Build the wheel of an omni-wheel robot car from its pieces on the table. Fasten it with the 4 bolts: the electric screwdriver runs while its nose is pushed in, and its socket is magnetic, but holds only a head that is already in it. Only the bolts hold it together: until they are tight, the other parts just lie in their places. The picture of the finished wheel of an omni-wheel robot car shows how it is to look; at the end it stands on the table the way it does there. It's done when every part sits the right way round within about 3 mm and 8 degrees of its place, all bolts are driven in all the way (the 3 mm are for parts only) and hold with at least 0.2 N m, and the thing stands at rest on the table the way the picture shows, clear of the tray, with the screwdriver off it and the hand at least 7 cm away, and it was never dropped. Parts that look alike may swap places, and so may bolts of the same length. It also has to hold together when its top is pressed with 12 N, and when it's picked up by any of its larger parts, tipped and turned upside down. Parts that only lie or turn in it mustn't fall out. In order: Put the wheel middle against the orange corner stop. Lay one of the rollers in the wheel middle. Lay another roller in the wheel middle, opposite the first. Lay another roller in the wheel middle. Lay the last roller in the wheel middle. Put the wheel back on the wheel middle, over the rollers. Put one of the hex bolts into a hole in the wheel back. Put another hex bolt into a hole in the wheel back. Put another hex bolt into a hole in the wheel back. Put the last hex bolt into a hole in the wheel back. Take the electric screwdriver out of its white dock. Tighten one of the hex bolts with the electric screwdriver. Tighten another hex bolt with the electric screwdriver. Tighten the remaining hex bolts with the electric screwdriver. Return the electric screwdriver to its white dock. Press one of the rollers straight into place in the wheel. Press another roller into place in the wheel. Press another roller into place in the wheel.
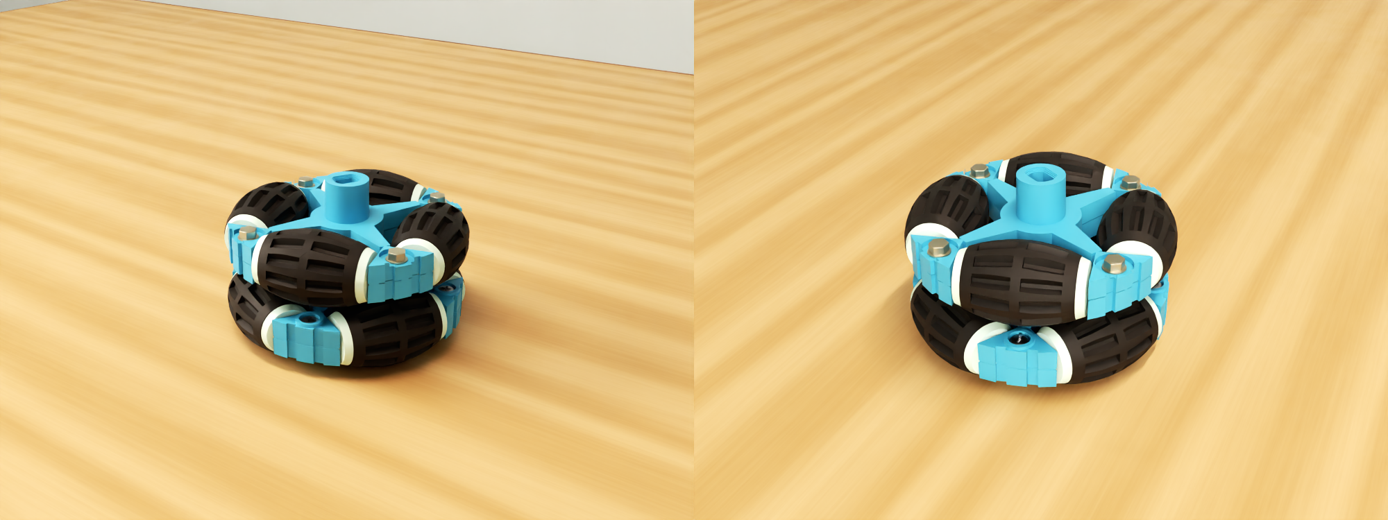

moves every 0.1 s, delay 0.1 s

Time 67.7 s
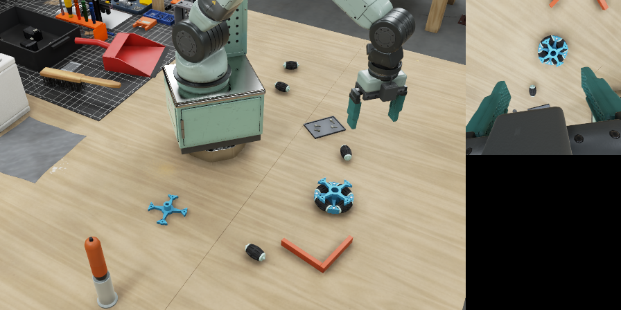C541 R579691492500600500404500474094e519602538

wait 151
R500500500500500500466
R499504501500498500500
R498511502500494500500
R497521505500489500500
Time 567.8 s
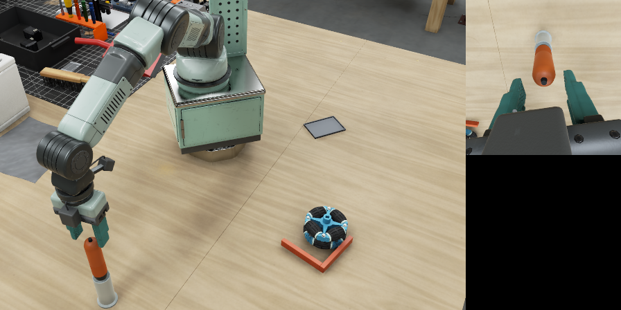C541 R424715428501600502406501535052e461629494

R501487500
R501495500
hold
hold
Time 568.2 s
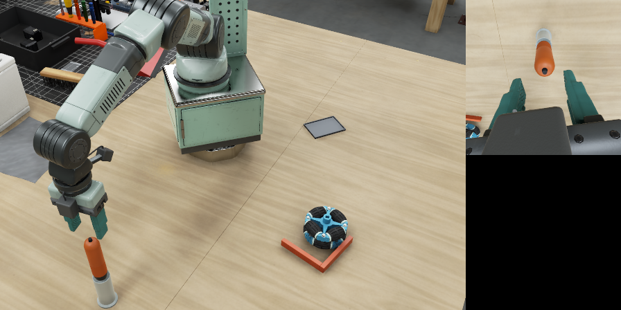C541 R425710428502600502406501535052e462627496

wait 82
R500500500500500500540
R504498502500498500540
R512496505501494499540
R524492510501487497528
R535488515502481494500
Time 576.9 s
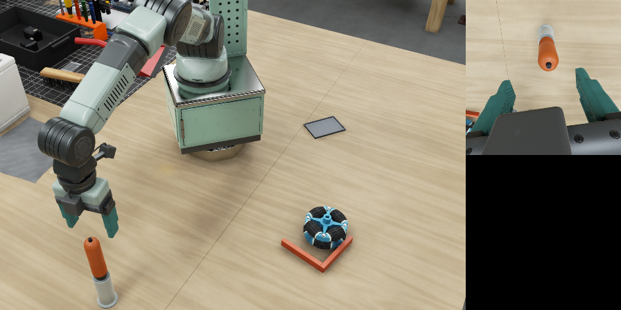C541 R427709430502600502405501531081e463625496

R545484518502477493500
R549483518502475493500
R551484518502474492500
R552487519501474491500
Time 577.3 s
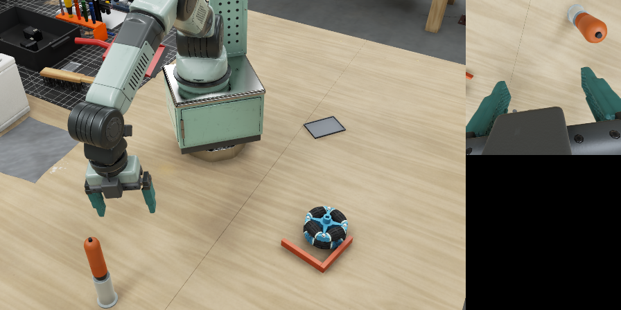C541 R444703436509599506400509500094e468616503

R550490519500475491500
R553492519500474490500
R553495520500474490500
R554499521499474490500
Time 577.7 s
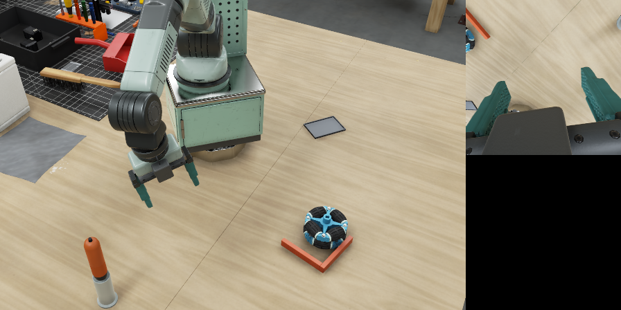C541 R467698444519597512410522463094e472608510

R554504521498474489500
R551508520497475488500
R551510520496476488500
R551512519496476488500e509499501
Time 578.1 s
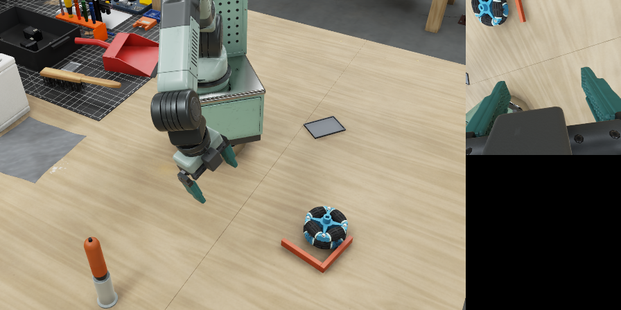C541 R489700453528594519435533431094e475605514

R553515520495476488500
R551517521495477488500
R549519520495478488500
R548522518494479488500
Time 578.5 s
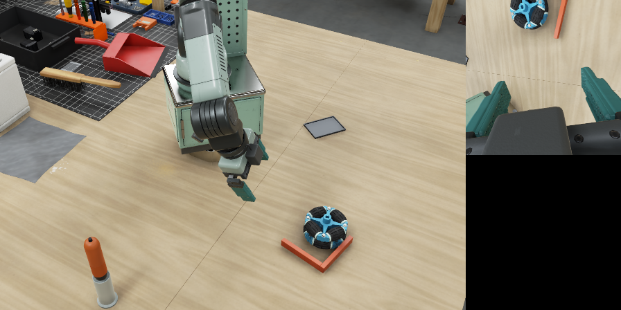C541 R514707463538589524474535410094e478605513

R546526517494479488500
R543527517494480488500
R543530518494482488500
R542531516493483488500
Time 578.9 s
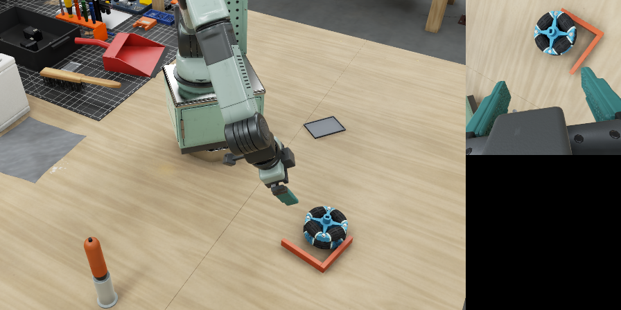C541 R531717469544585529505530405094e480611507

R541532516493483488500
R541532516493484488500
R541533516492484488500
R538533516492485488500
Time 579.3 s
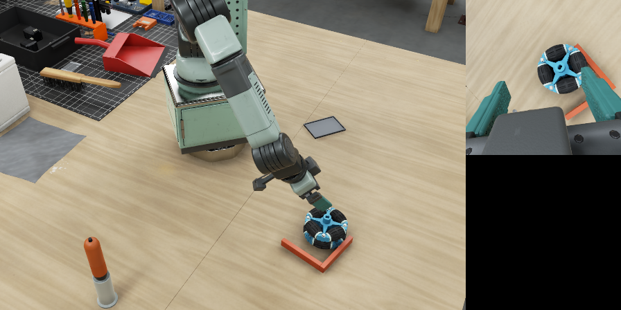C541 R551732477552579533536515408094e483623497

R537534516492485488500
R537533516492486488500
R532533514493488490500e511539483
R521533509495492493500
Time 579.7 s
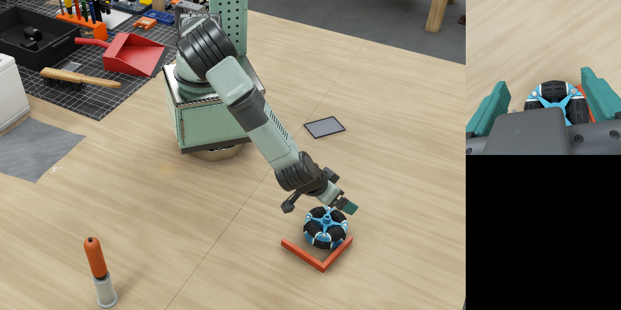C541 R567747484557573536557496418094e486640487

R511530505497496496500
R503523501
R500514499499500500500
hold
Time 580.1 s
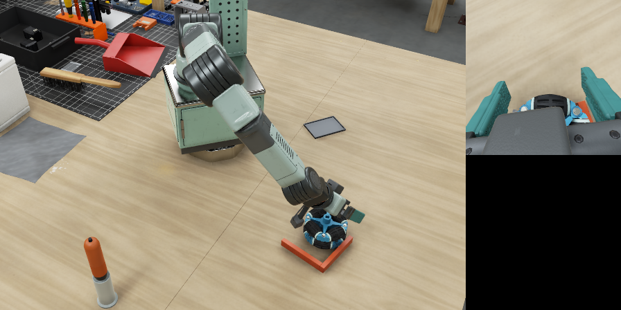C541 R572757486559572537561490421094e488652483

R499501500500500500500
hold
R500500500
hold
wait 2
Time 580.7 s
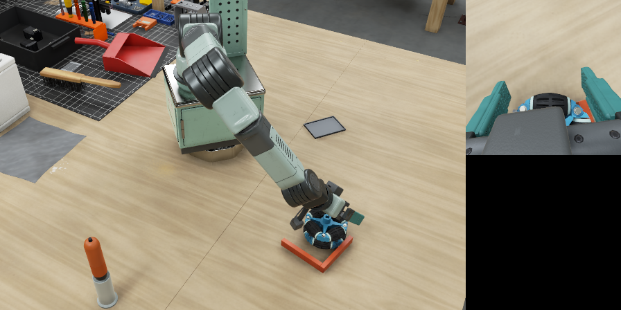C541 R572759486559572537561490422094e488654482

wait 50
R500497500
R500490500
R500484498500504502500
R500483494499512506500
R499486490499519509500
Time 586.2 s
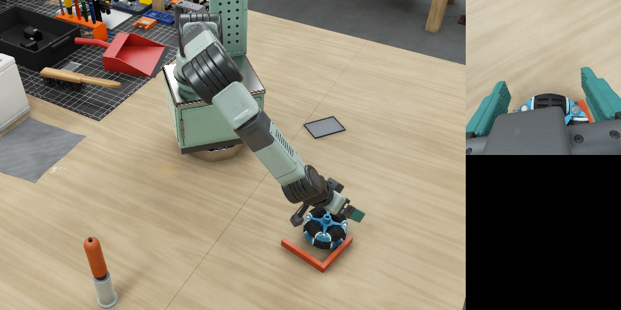C541 R572756486559572536561490421094e488650483

R498493486499524511500
R498499485498527510500
R498501485497529509500
R498501486497529507500
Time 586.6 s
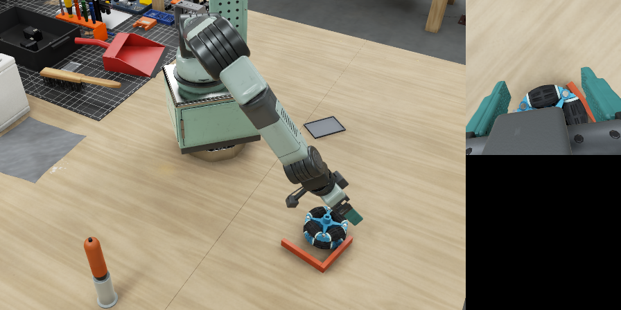C541 R571751480556581514531496405094e492639488

R498500485497529504500
R499500486497528502500
R498500485496529501500e490510493
R498500486495529499500
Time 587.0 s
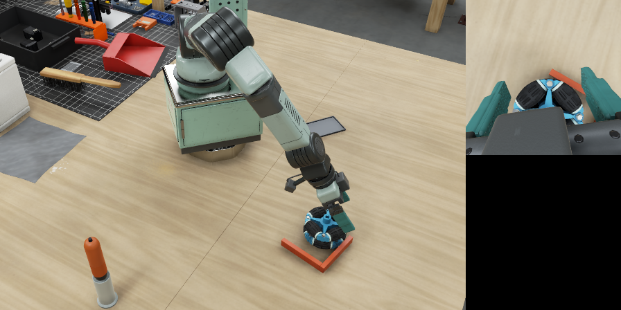C541 R570752475552585491494493400094e493636490

R496500485495530496500
R497498485494528494500
R497498485494528492500
R498501486493526491500
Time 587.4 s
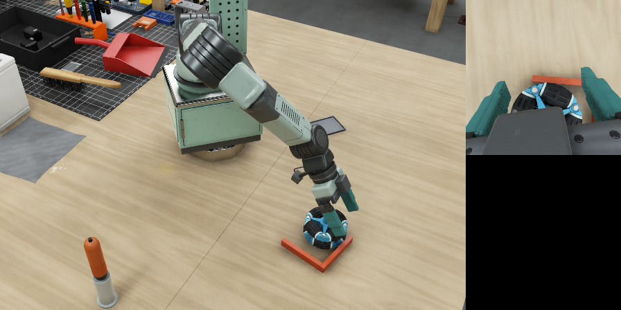C541 R569751468544581461448488416094e488645485

R499509489494521491500
R500515492496514493500
R499517495498507497500e502527494
R500515499
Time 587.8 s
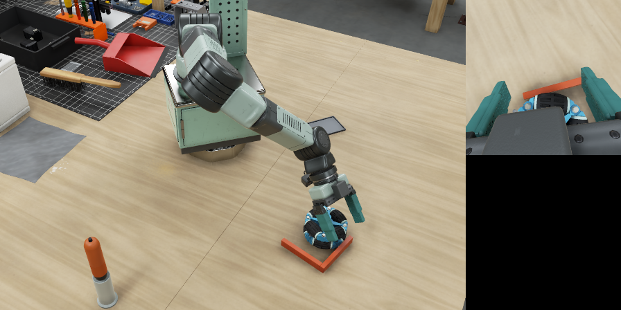C541 R569754463538573443423490437094e488657481

R500508500499500500500
hold
hold
hold
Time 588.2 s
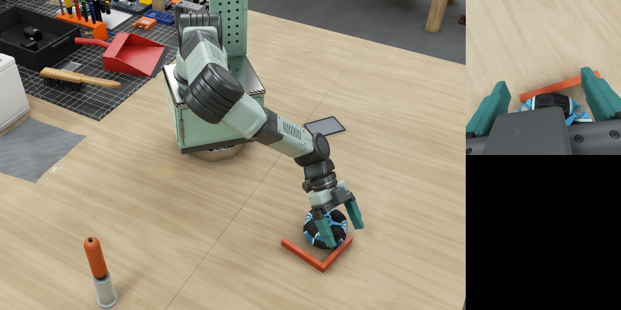C541 R569758463537572441422490439094e488662480

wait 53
R500495500
R500488501
R499480502504497499500
R496474504511493497500
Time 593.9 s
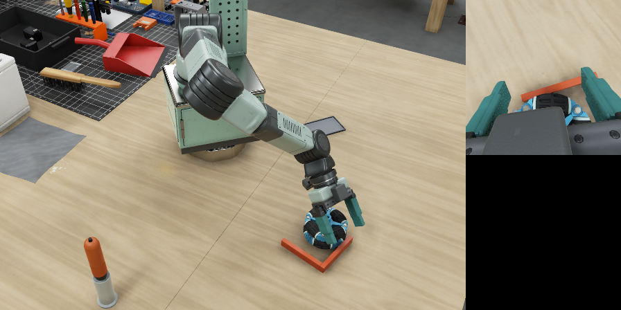C541 R569755463538572442422490438094e488660481

R494474506516488495500
R493479509519485493500e464469509
R491482511520482493500
R490483512520481493500
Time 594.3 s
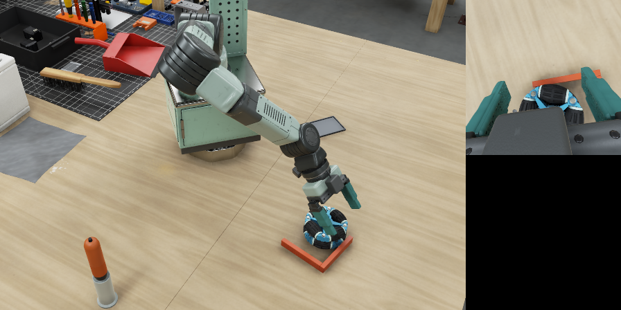C541 R566746466549579463432508427094e476646484

R488487512517481497500
R483492511513481504500e552451531
R479497510508482512500
R477506509503485519500
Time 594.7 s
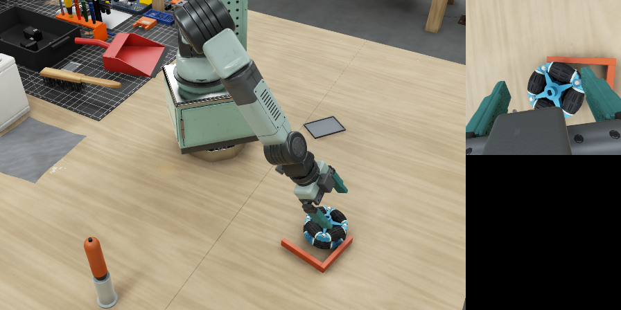C541 R560741471556583500457529415094e484627494

R478513507498487524500
R481516504495489526500
R483517502493491526500
R484520502493492524500
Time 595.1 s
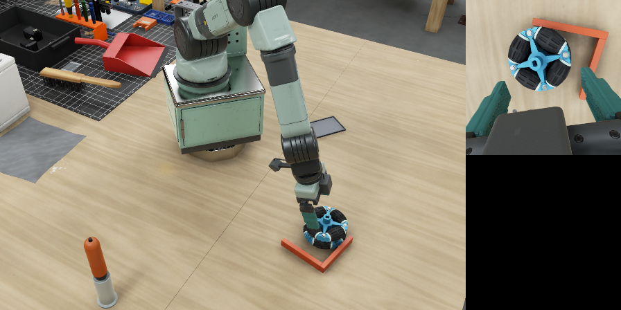C541 R552745474529596506465516408094e510620506

R487521502495493520500
R492519502497496512500
R496516501
R498511500499500502500
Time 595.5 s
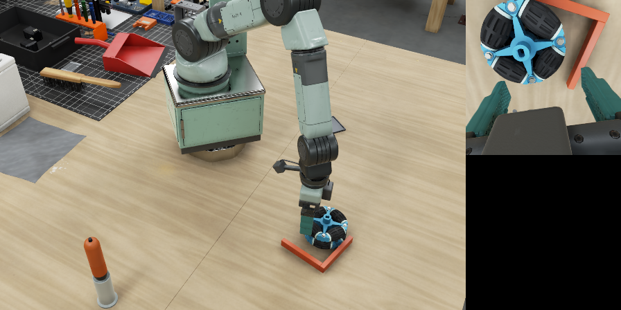C541 R546755475501600501471501404094e529626514

R500506500
R501504500
hold
hold
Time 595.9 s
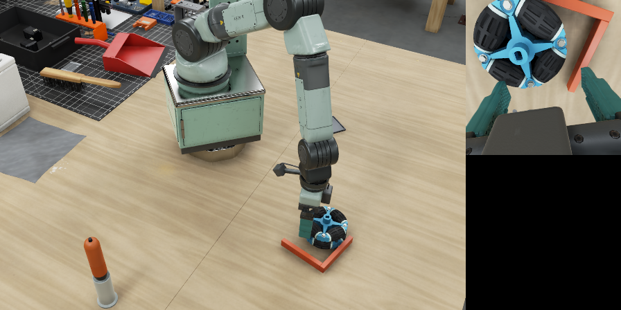C541 R546757475500600500471500404094e531628514

hold
hold
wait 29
R500502501
hold
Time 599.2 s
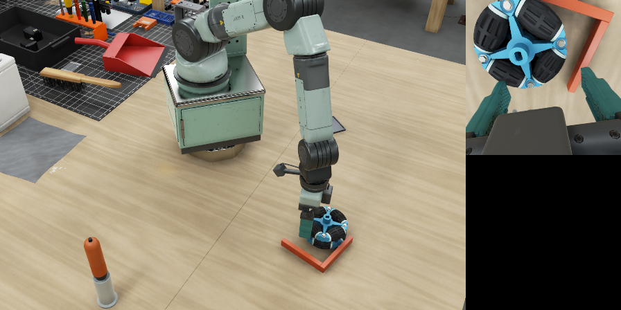C541 R546757475500600500471500404094e531628514

R500503502
R499503504
R499504505
R499504504
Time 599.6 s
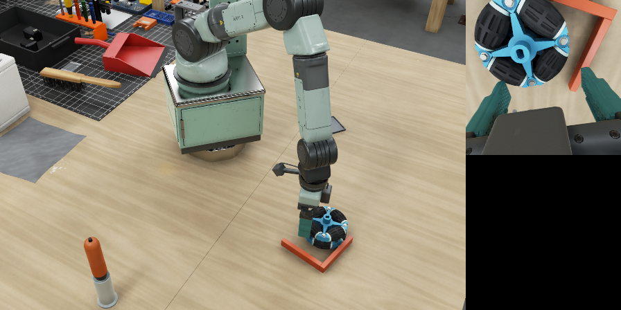C541 R546757476500600500471500404094e531628514

hold
hold
hold
R501500501
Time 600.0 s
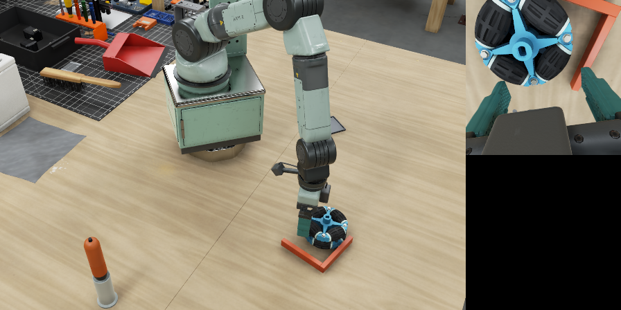C541 R545758477500600500472500404094e531628514

R500499501
R500498502
R499496502500500500500
R499494503
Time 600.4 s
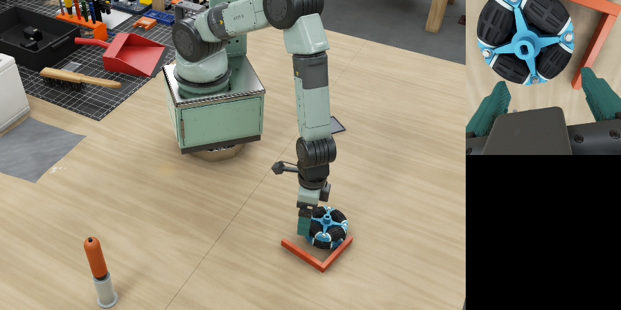C541 R545757477500600500471500404094e531628514

R498493502
R499494502
R499496501
hold
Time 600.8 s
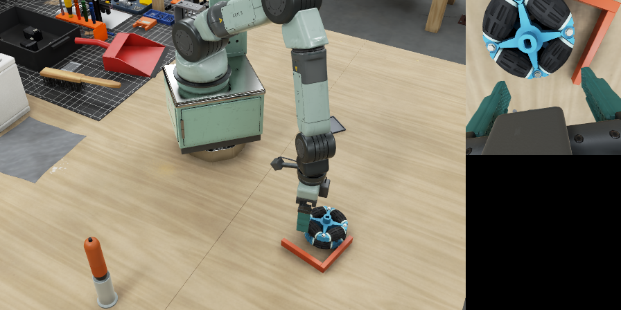C541 R545755478500600500472500404094e530625515

R500500500
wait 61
R503496500
R506492500
R516492499
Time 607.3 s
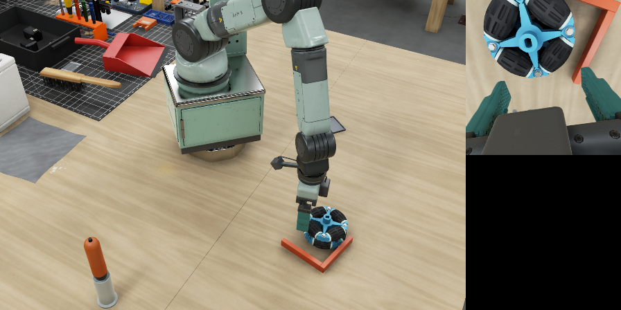C541 R545754478500600500471500404094e530625516

R528495498
R537497497
R543498496
R540502497
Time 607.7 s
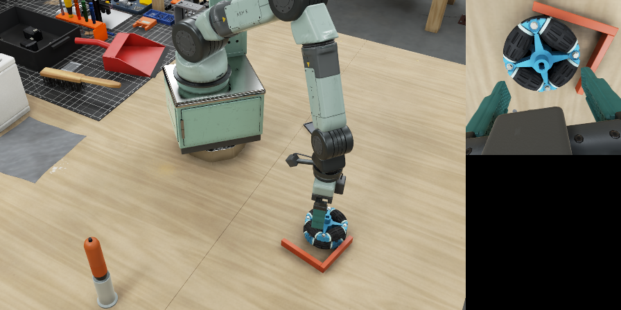C541 R554752478500600500472500404094e535626520

R536508498
R522512499
R509513500
R502510500
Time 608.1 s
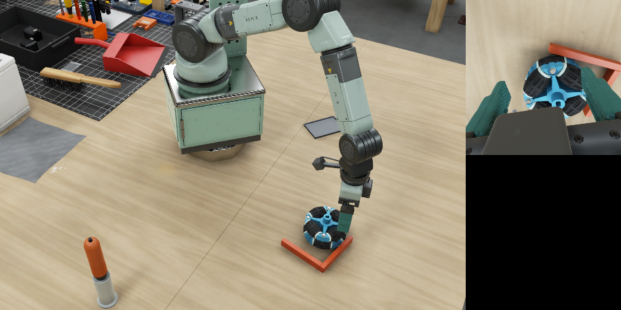C541 R570754476499600500471500404094e542634521

R500507500
R499505501
R499503501
R499503501
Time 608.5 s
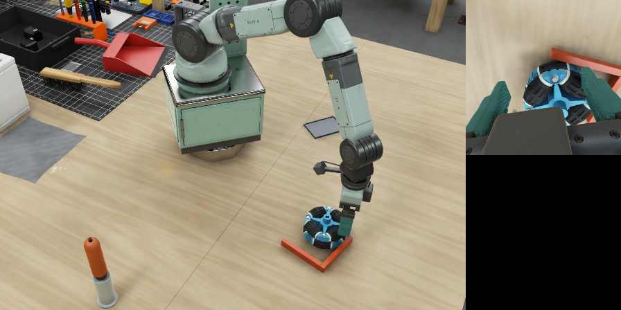C541 R571757476500600500472500404094e543636520

hold
hold
hold
hold
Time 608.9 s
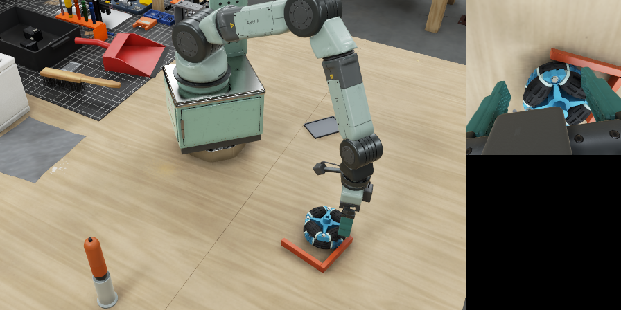C541 R571757476500600499472499404094e543636521

hold
hold
hold
hold
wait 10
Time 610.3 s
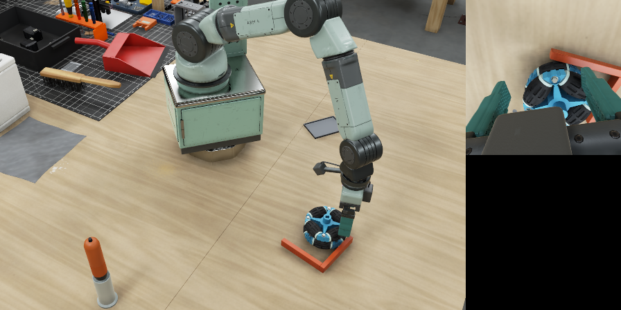C541 R571757476500600499472499404094e543636521

hold
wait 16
R498502502
R498501503
R498501503
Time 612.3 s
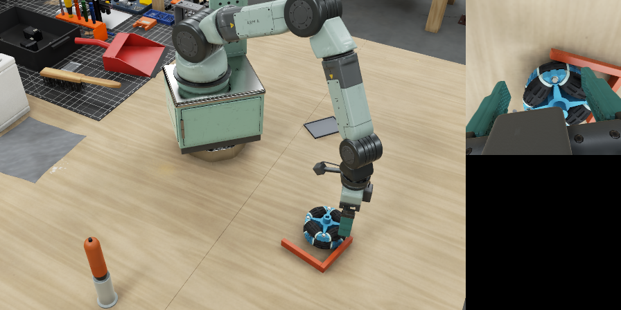C541 R571757476500600499472499404094e543636521

R498501503
R498501503
hold
hold
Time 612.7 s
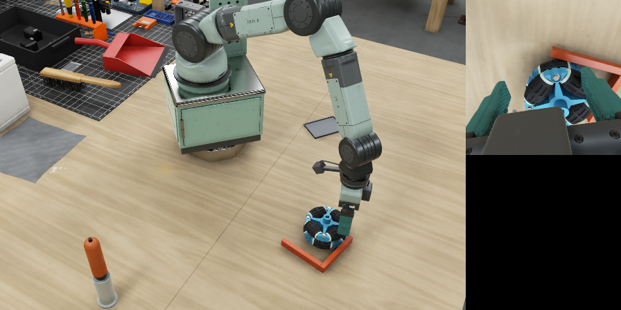C541 R570757477500600499472499404094e543635521

hold
R499500501
R499499501
R500497500
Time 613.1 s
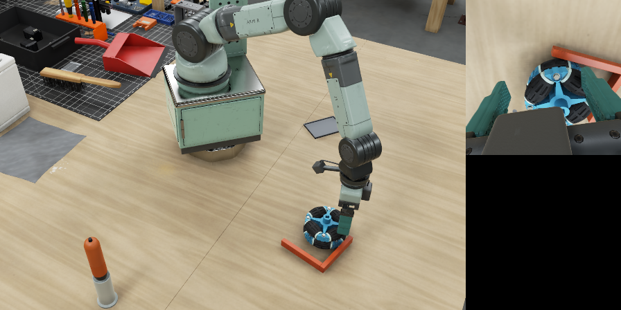C541 R570757477500600500472500404094e543635521

R500494500e501497504
R500492500
R500492500
R500494499
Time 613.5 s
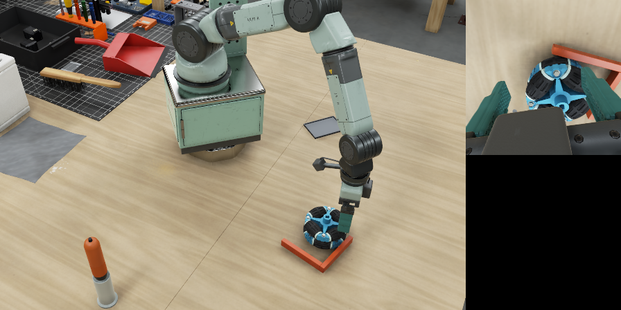C541 R570754477500600500472500404094e543634522

R500497499
hold
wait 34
R500499500
R500496497
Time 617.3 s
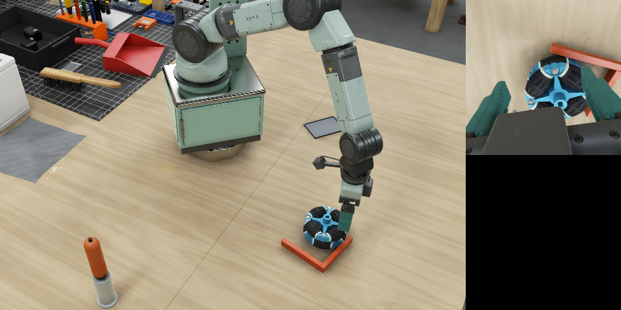C541 R570753477500600500472500404094e542633522

R499492493
R496497485
R494506478
R495513482
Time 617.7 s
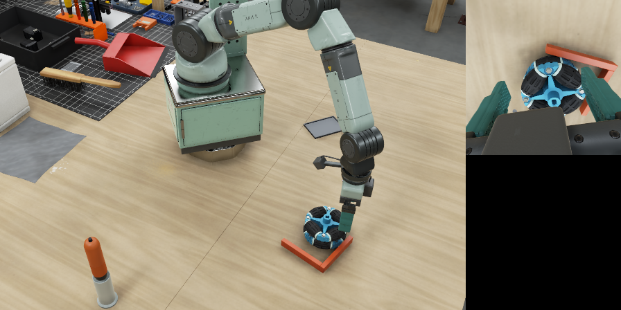C541 R570751474500600500471500404094e541633521

R497515491
R499512499
R499507500
R500503500
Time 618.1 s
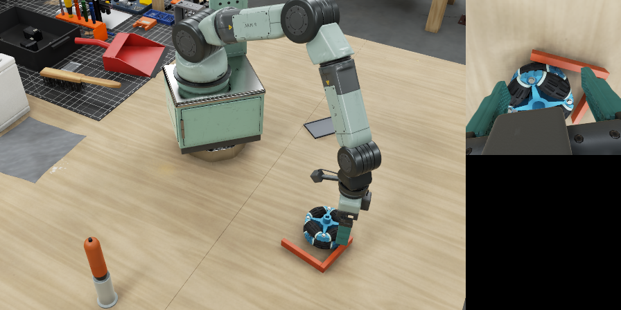C541 R568756469500600500472500404094e541638517

R500503499
hold
hold
hold
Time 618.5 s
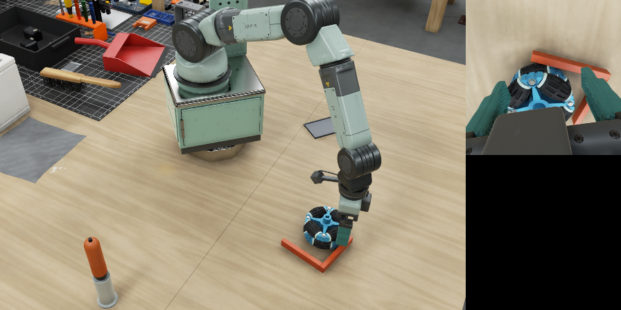C541 R568757469500600501471501404094e541638516

hold
hold
hold
hold
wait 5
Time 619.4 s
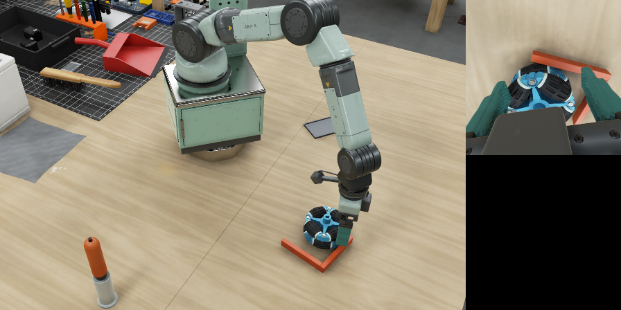C541 R568757469500600501471501404094e541639516

hold
hold
hold
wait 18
R499501499
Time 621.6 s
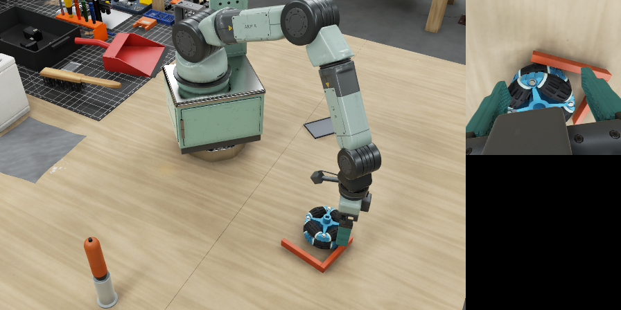C541 R568757469500600501471501404094e541639516

hold
hold
hold
R500501500
hold
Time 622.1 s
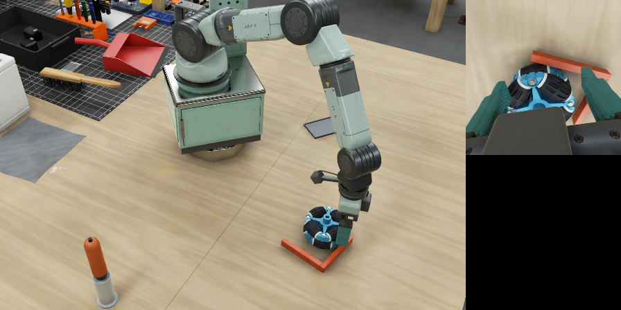C541 R568757469500600501471501404094e541638516

hold
hold
R499500499
R500498499
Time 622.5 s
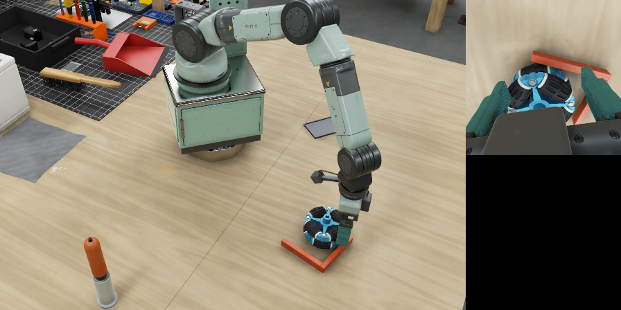C541 R568757469500600501471501404094e541638516

R500496500
R502494501
R502493501
R501493500
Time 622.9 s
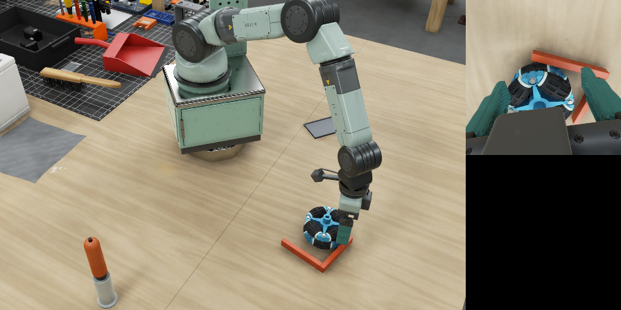C541 R569756469500600500471500404094e541637517

R500495500
R500497500
hold
hold
